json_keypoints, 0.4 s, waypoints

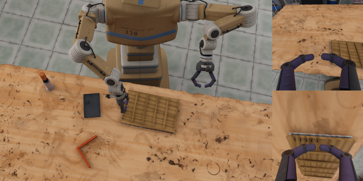R 478 -105 40, 11 23 -97, -97 24 -5, 8, tips 0 -12 130, 0 12 130. L 458 298 232, 74 -6 -67, -9 -100 0, 17, tips 0 17 130, 0 -16 130. Base. Camera 1052 -116 1742, -37 4 -93, 5 100 2
{"right": {"points": [465.4, -132.6, 156.4, 491.9, -108.8, 41.0, 465.0, -102.0, 39.5], "thumb": [0.0, -12.4, 130.3], "index": [0.0, 11.9, 130.5]}, "left": {"points": [368.9, 305.9, 312.5, 456.3, 280.0, 232.4, 459.6, 316.4, 232.5], "thumb": [0.0, 16.9, 130.3], "index": [0.0, -16.3, 130.1]}, "base": [0.0, 0.0, 0.000]}

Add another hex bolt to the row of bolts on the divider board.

{"right": {"points": [465.8, -132.0, 168.9, 492.5, -108.3, 53.5, 465.1, -101.4, 52.0], "thumb": [0.0, -11.9, 130.4], "index": [0.0, 11.8, 130.4]}, "left": {"points": [368.8, 305.8, 312.7, 456.2, 279.8, 232.5, 459.4, 316.3, 232.6], "thumb": [0.0, 17.0, 130.3], "index": [0.0, -15.8, 130.0]}}
